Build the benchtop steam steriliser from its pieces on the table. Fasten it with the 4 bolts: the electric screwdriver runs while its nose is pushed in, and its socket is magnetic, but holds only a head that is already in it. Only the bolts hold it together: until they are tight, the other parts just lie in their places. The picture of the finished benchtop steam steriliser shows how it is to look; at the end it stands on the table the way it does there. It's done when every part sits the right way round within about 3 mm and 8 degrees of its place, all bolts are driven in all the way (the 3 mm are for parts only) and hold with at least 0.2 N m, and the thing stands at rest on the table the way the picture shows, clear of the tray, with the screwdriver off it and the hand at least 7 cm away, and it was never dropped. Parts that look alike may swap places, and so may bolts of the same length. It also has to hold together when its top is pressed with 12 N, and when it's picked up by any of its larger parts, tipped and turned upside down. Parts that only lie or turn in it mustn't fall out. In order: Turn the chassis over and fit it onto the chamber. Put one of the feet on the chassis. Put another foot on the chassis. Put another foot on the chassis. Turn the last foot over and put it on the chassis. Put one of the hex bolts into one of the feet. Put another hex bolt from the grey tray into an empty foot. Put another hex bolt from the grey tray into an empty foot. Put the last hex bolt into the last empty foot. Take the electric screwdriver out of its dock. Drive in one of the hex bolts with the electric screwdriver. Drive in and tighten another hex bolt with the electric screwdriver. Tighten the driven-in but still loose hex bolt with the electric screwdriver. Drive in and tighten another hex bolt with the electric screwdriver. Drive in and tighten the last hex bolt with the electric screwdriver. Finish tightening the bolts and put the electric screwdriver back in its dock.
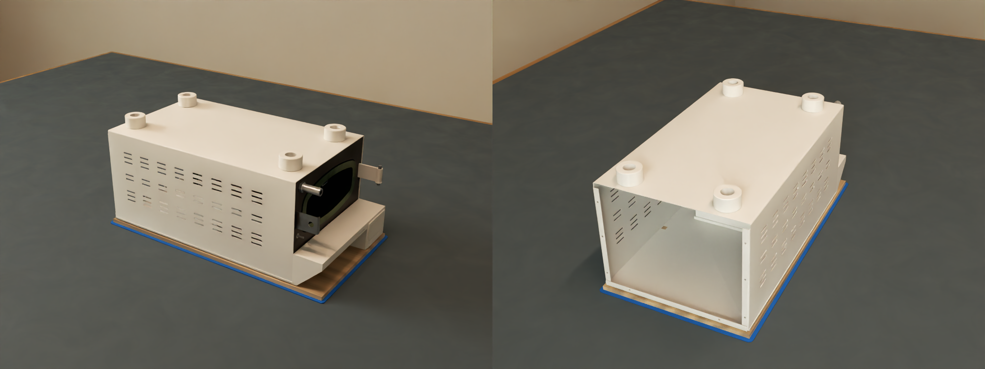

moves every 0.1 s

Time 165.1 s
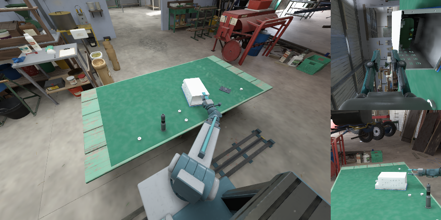C551 R583661426484498599499600502026e578656349 E472550

R500461503
R499473506
R499485505
hold
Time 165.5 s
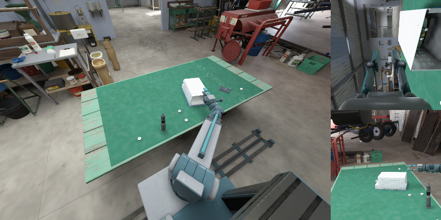C551 R583652427484498599499600502026e578647350 E472550

hold
hold
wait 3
B500496500
B500489500
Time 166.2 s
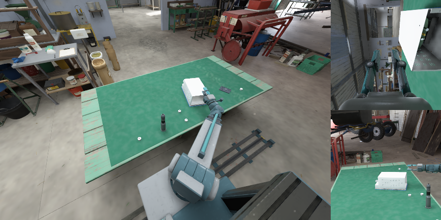C551 R583651428484497599499600503026e578647350 E472550

B500480500
B500472500
B500464500
B500457500
